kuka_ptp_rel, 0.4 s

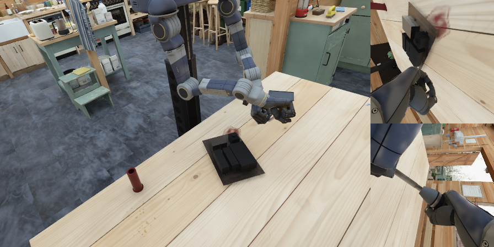R joints -17 19 7 83 21 -39 -82, 632 -72 956, 74 -20 -64, 38 91 15, 0, tips 35 64 103, 20 37 69, 5 36 68, -9 33 62, -23 37 54. L joints 28 19 -73 87 6 -51 -72, 504 5 860, 78 23 -58, 7 90 44, 0, tips 18 -42 106, 20 -50 107, 7 -44 67, -10 -42 59, -22 -41 54. Torso joints 676. Base. Camera 912 -796 1562, -63 46 -62, 66 74 -12

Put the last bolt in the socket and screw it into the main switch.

R: PTP_REL {A1 -0.03, A2 -0.05, A3 0.00, A4 0.14, A5 -0.06, A6 -0.07, A7 0.08}
L: GRIP(4.7)
L: SET_thumb({thumb_x -1.6, thumb_y 14.1, thumb_z 4.1})
L: SET_index({index_x -2.7, index_y -14.1, index_z 4.0})
L: SET_middle({middle_x -0.2, middle_y 1.7, middle_z 6.0})
L: SET_ring({ring_x 0.0, ring_y 0.2, ring_z 2.9})
L: SET_little({little_x 0.3, little_y 0.7, little_z 3.6})
